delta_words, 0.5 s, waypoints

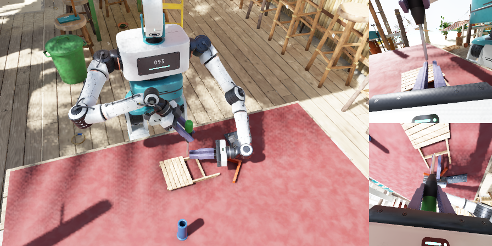R 41 934 826, 63 77 -10, 15 1 99, 35. L 51 1085 836, -99 13 2, 2 0 100, 14. Base. Camera 1186, 1 72 69, 100 -1 0

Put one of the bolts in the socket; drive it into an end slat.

R right 27 down 43 near 74 cw 8 close 35 L right 18 down 13 near 1 tipaway 2 ccw 5 tipright 13 close 10 B500500500
